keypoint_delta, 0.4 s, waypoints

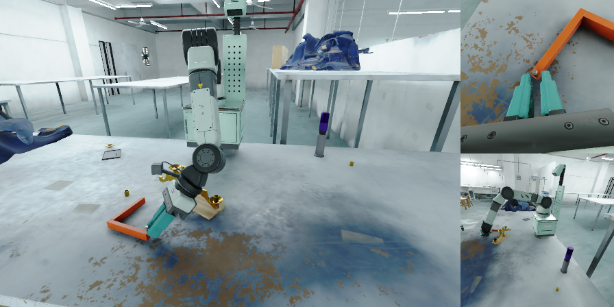R -191 376 449, -63 73 -27, -39 0 92, 15. Camera 401, 0 36 93, 100 0 0

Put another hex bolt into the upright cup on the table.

R454458480589556539589556539
